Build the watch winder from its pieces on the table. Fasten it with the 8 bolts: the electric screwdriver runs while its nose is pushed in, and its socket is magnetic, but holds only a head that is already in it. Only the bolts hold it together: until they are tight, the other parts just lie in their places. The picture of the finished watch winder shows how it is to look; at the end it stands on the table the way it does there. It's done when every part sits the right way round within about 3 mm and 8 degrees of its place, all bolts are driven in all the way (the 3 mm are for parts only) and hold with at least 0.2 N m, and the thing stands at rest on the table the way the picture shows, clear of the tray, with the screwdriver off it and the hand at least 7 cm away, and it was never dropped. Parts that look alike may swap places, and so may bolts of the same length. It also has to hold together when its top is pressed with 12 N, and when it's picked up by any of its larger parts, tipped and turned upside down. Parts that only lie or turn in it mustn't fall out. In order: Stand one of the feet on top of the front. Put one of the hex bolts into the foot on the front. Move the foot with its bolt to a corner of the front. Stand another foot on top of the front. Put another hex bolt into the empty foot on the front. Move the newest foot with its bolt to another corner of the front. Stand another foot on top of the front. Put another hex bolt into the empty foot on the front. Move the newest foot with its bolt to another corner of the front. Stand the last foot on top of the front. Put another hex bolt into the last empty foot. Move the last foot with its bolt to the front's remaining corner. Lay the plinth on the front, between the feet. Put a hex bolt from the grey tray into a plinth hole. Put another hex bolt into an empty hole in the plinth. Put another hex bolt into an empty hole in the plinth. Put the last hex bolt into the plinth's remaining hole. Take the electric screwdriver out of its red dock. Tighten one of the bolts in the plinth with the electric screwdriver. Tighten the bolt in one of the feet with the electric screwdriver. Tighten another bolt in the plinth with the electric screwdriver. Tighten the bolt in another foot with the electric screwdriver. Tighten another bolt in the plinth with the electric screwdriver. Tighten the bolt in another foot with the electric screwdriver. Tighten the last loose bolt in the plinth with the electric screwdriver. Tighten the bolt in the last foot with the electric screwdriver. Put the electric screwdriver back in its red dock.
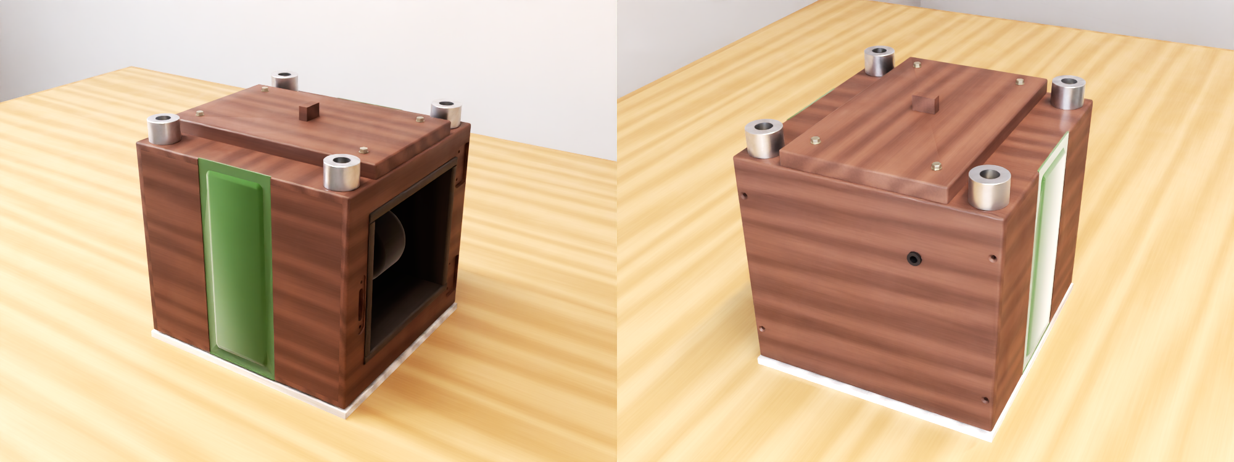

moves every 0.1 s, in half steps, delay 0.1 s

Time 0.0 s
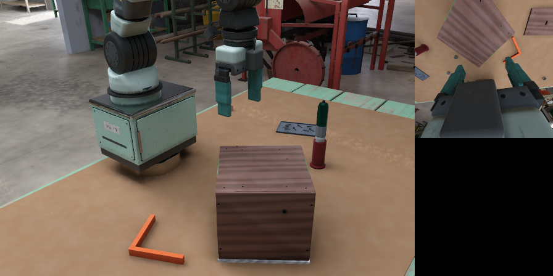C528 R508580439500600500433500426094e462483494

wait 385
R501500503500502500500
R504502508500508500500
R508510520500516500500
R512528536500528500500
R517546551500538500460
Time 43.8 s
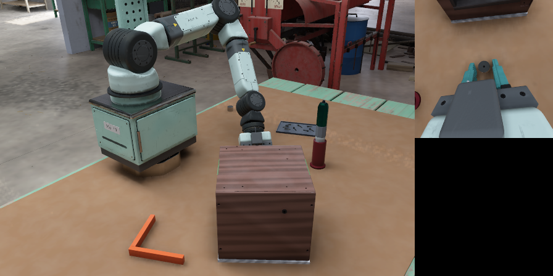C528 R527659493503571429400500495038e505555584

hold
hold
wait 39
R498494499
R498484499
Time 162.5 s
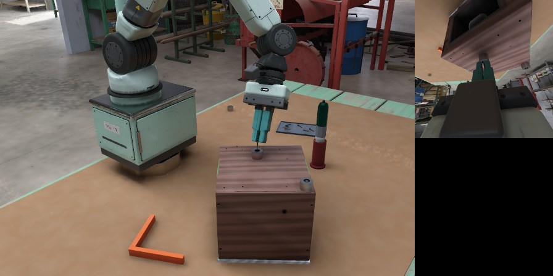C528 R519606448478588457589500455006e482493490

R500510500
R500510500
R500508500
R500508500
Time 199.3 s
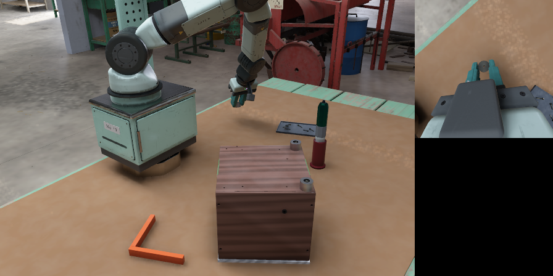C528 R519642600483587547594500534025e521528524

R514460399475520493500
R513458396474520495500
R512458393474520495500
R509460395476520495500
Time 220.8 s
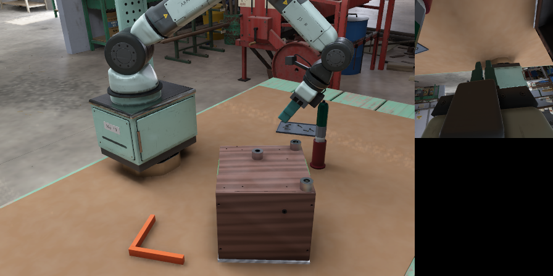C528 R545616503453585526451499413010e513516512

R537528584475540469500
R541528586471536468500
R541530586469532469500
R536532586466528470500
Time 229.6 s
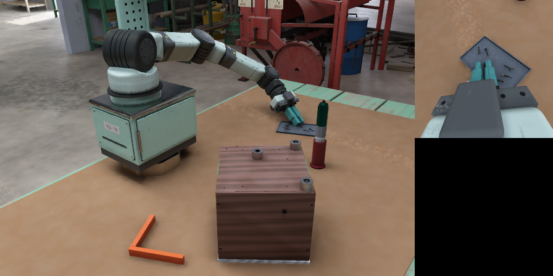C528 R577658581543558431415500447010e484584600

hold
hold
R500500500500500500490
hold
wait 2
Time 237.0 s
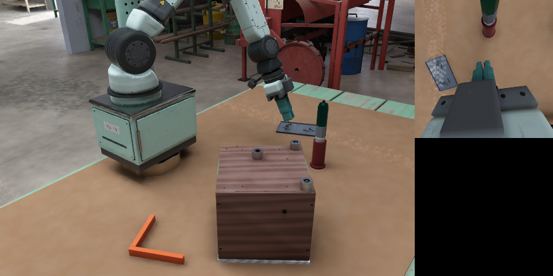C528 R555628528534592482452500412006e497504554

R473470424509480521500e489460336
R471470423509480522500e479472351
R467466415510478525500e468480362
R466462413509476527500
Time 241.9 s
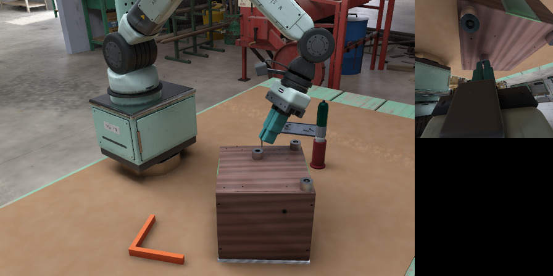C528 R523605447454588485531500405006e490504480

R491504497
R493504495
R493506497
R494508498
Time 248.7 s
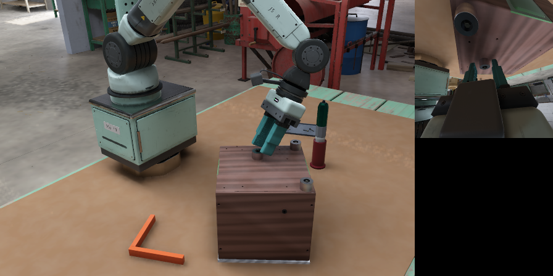C528 R520610446454588485531500405036e490505479

R487510495
R489510496
R491508497
hold
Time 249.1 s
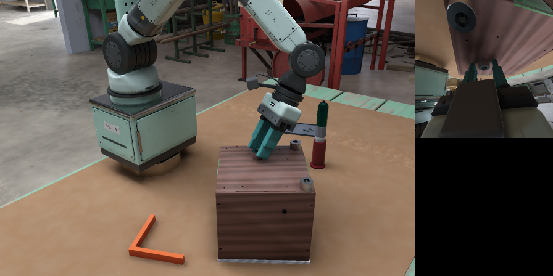C528 R518612445454588485531500405036e490505478

hold
R500500500498500499464
hold
R500500500500500500500
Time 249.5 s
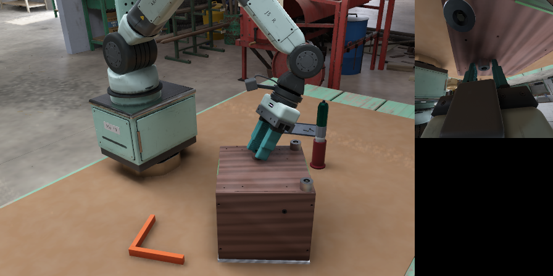C528 R518612445455588485531499405035e489505478

hold
hold
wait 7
R500492500
R499476502
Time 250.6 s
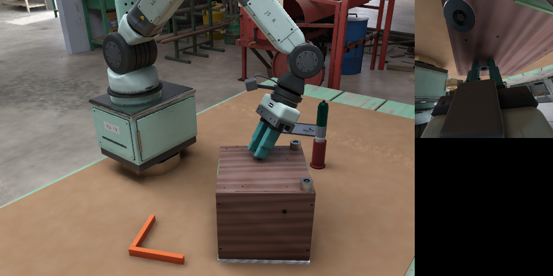C528 R518612445454588485531500405025e490505478

R498462499
R497460497500496500500
R488460481500488500500
R471462453500474500500
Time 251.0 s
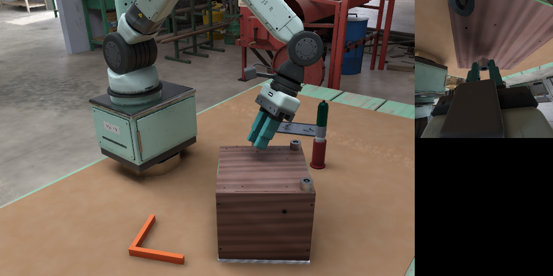C528 R517605445455588484533500406025e487502480

R455474432500464500500
R449494424500458500500
R454512428500458500500
R460520436499462502500
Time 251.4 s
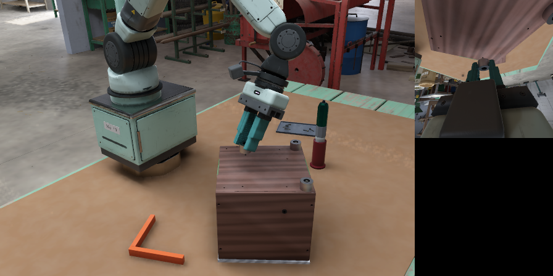C528 R508601431461588473556500417025e479497479

R466522447498468499500
R474522461498476499500
R482518474500484500500
R488516485500490500500
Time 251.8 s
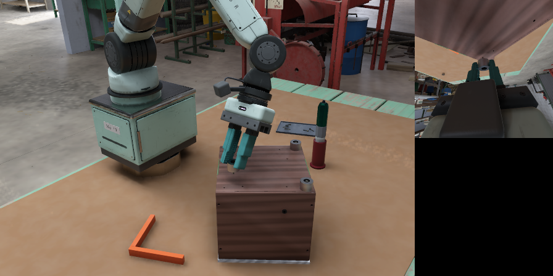C528 R502606420467588465573500431025e475497476

R496510494
hold
hold
hold
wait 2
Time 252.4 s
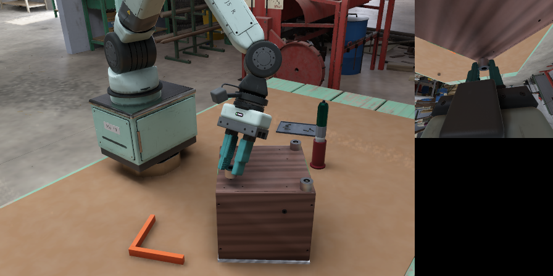C528 R501607419468588464574500433025e474497474

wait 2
R498500499
R497500497
R494500493
R494502493
R493502491
R493502491
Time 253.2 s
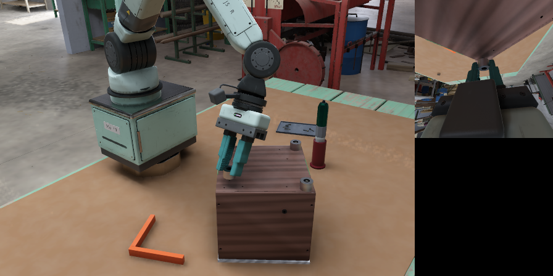C528 R500608418468588464574500433025e474497474

R492500493
R494500493
R495502492
R495504492
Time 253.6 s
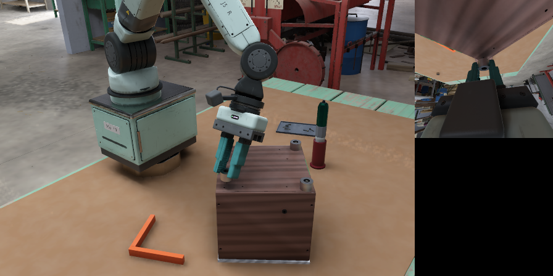C528 R498608417468588464574500433025e473497473

R494504493
R496504494
R497506497
R499508497
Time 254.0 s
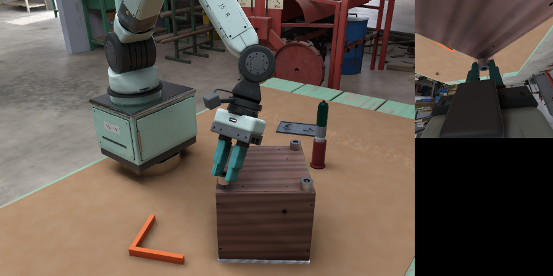C528 R497609415468588464574500433025e473498472

R498510499
R500510500
R500510500
R500510500
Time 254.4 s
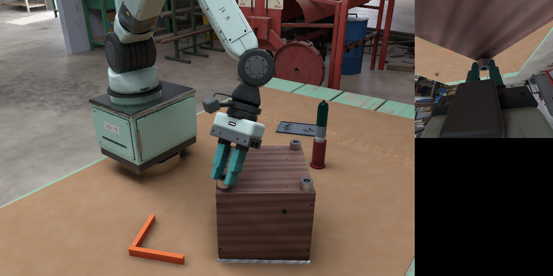C528 R497611415468588464574500433025e474499472

R500510500
R500510500
R500510500
R500500500
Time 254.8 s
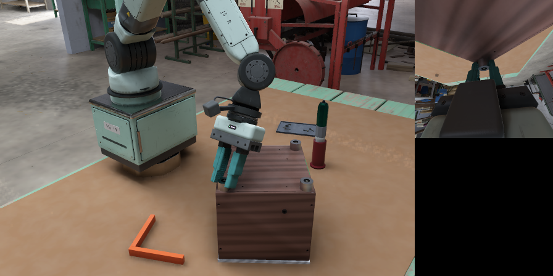C528 R497612415468588464574500433025e474500471

hold
hold
hold
hold
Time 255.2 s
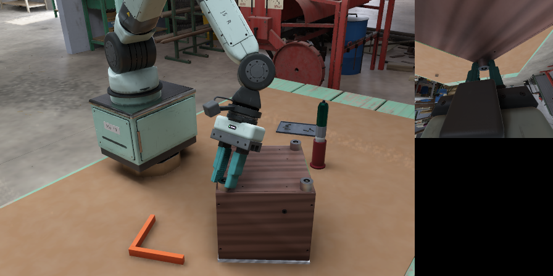C528 R497612415468588464574500433025e474500471

hold
hold
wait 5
R500500500500500500515
R500500500500500500509
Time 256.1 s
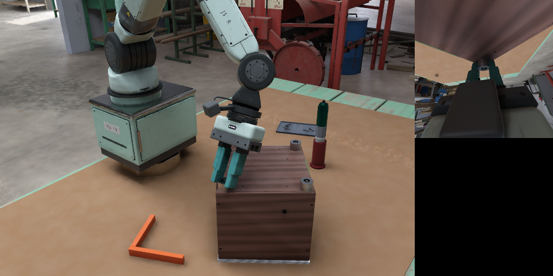C528 R497612415468588464574500433025e474500471

hold
hold
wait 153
R500490500
R500470500
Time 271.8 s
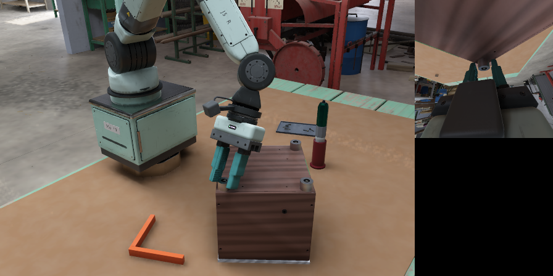C528 R497612415468588464574500433034e474500471

R493458502503502499500
R478462502503506497500
R454476504507514492504
R422490503514524486500
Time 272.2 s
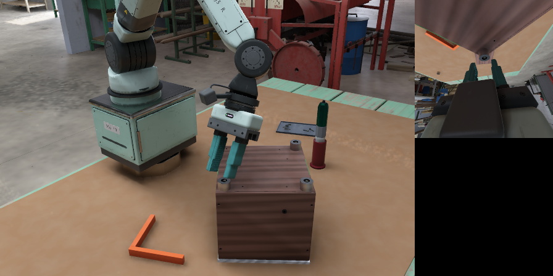C528 R495605415468588466573500432034e470496474

R401500504517530483500
R400508505516530480500
R397512507514532480500
R401516508514530480500
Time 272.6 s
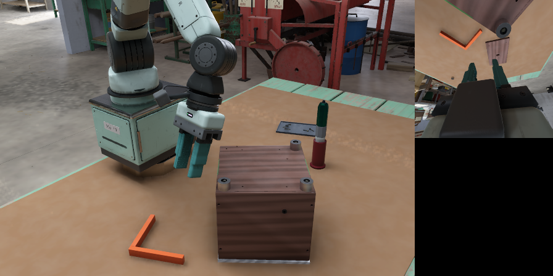C528 R476605416474595481559500419038e457491473

R401518508513530477500
R399520507511530476500
R404520507508530478500
R400522505508530478500
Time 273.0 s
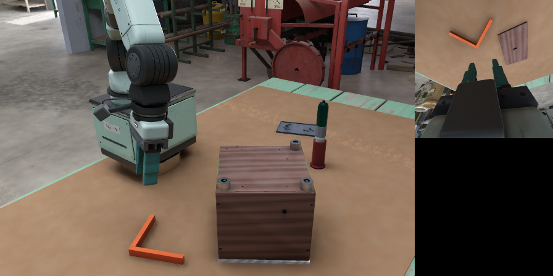C528 R455608417487599494539499408038e441490472

R402524504506530477500
R404526505506528477500
R404526507505528476500
R403528509503530475500
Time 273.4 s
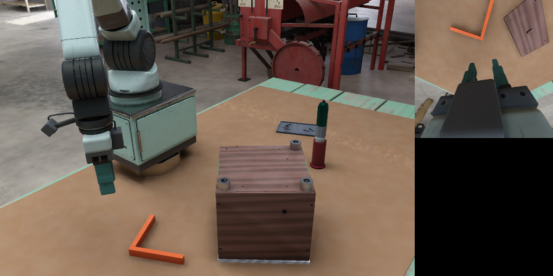C528 R435613419503600500519500402038e424492470

R403528509502530477500
R404524507500528477500
R406522506498528476500
R405526507498530478500
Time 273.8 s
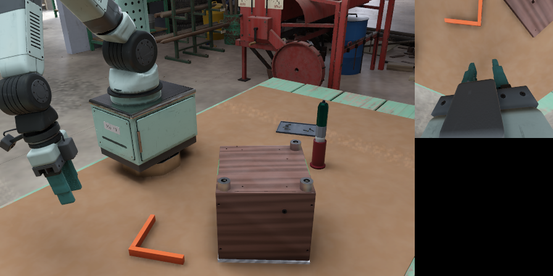C528 R414619420521598499497500400038e403498472

R408528506498528478500
R407530504496528477500
R409530503493528478500
R404532505493530478500
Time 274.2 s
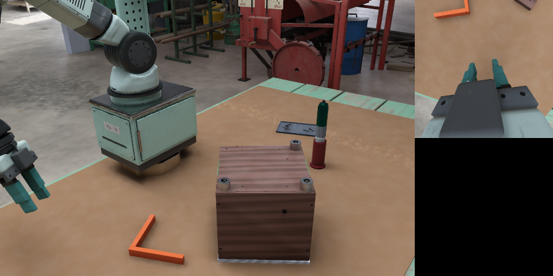C528 R395625421536593491476500403038e383508478

R404534507491528478500
R403538509491528479500
R405542507488528481500
R408542506488528481500
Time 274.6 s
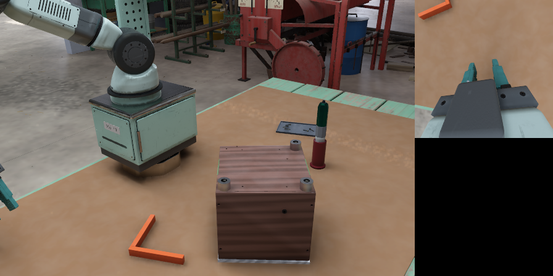C528 R374632423547585477456500410038e366521487

R409544509488528481500
R419540504488524485500
R430538504490522488500
R448536502491516490500
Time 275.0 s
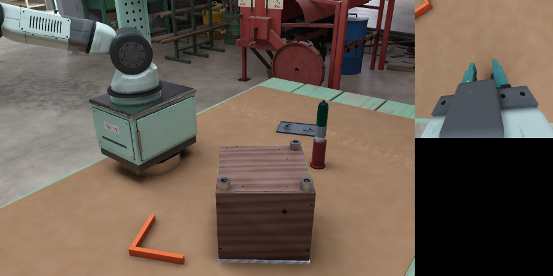C528 R356641424552576461440500420038e354538496

R467532503494510493500
R482524502497506497500
R494514500
hold
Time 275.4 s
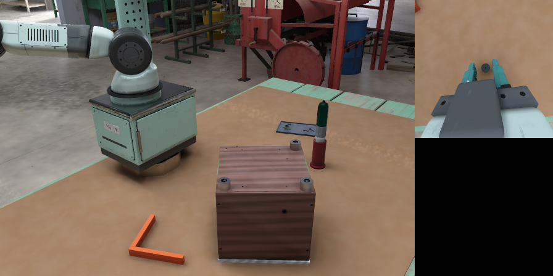C528 R348647425553571453433500425038e350549500

hold
hold
R500500500
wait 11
R500502500
R503508499
R504516500
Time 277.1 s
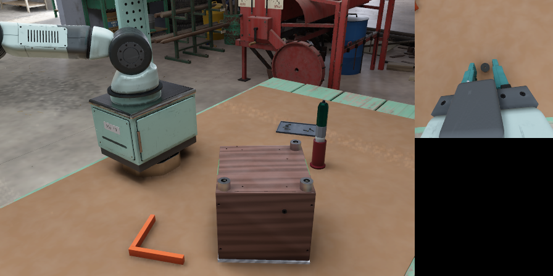C528 R347648425552571453433500426038e350549500

R504528500
R503538499
R503538497
R503532499
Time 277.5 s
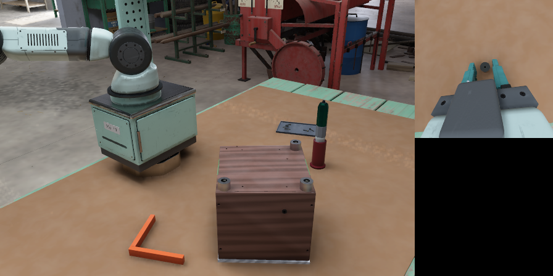C528 R348653424553571453433500425038e350554499

R500520500
R500512500
hold
hold
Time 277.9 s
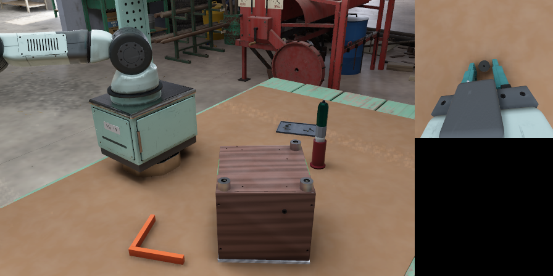C528 R349658424553571453433500425038e349558498

R499500502500500500462
hold
R500500500
hold
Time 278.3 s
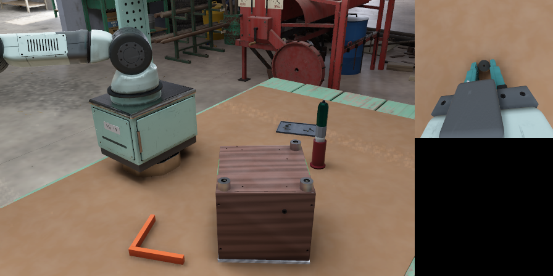C528 R348659424553571453433500425025e349558498

hold
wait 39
R502490501
R506480500501500503500
R526468503506494507500
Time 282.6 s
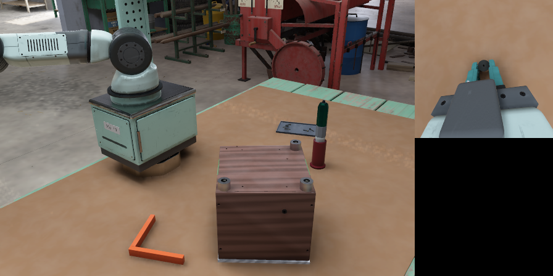C528 R349658424553571453433500425025e349557498

R551460506509486510500
R574454506513478516500
R590454506514474520500
R592454504514474520500
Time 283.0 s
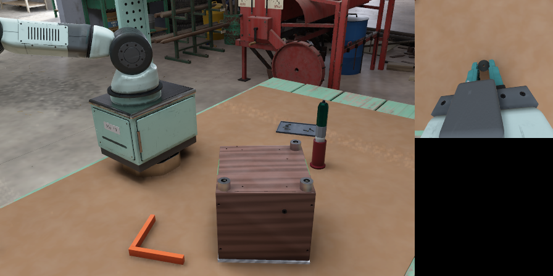C528 R358650425551577462440500420025e353543495

R592456506513474522500
R593456507512472524500
R593458507513474522500
R593460507513474522500
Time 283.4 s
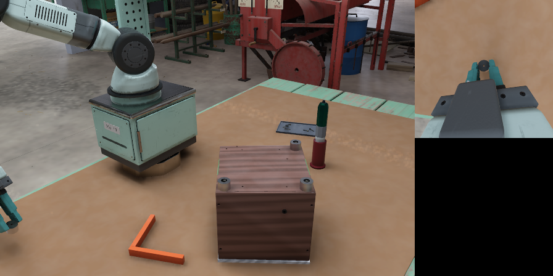C528 R378641426543588478457499410025e366523485

R593462507511474523500
R593462507508474524500
R596462506505474526500
R596464506505474526500
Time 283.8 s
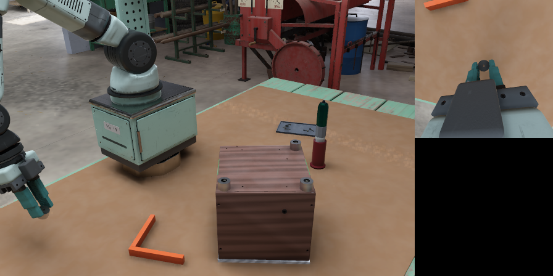C528 R398633428530595492474500403025e385507475

R595464508505474526500
R595464510503474527500
R591466508501474526500
R593466507501474526500
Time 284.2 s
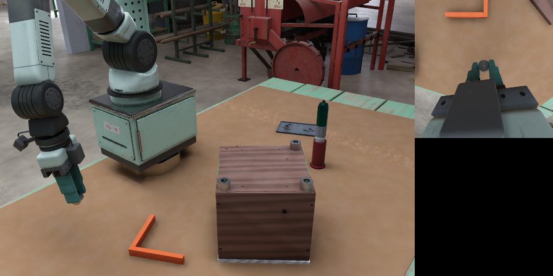C528 R418625429512599499493499400025e412495470

R597466508501474526500
R600466507498472527500
R600468507497472526500
R600468507495474526500
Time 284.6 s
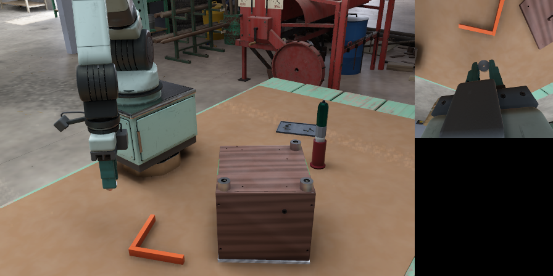C528 R438618431493600499513500401025e437489473

R598470507495474526500
R598470507493472525500
R597470508490472526500
R599472509490472526500
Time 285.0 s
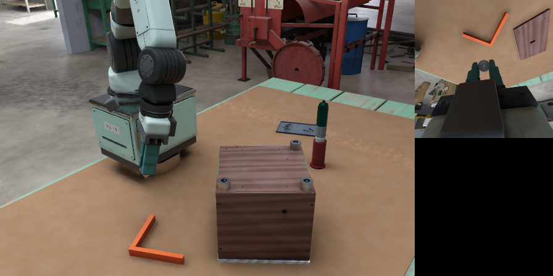C528 R458611432475596491532500405025e457487480

R600474507488474526500
R604476507486472525500
R607478506485470524500
R604486507485472524500
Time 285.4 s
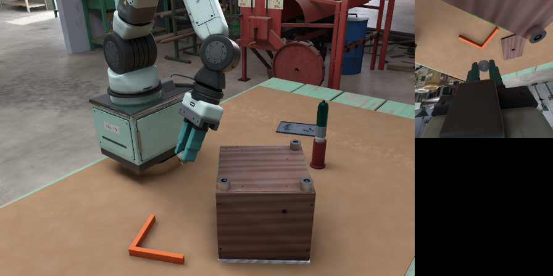C528 R479605434461589476550499414025e471489487

R602492508483472522500
R597502508483472522500
R587512507484474520500
R566526505486480514500
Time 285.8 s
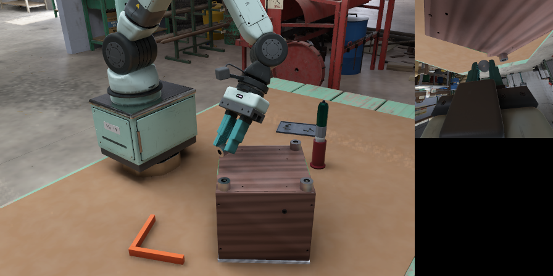C528 R501603436453578458567500426025e486495491

R544532503491488507500
R523528500495494502500
R511522500497496501500
R504512500
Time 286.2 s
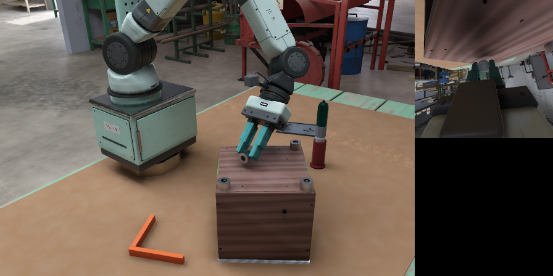C528 R511609437453571448574500433025e497503493

hold
R500500500
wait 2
R500502500
R500504500
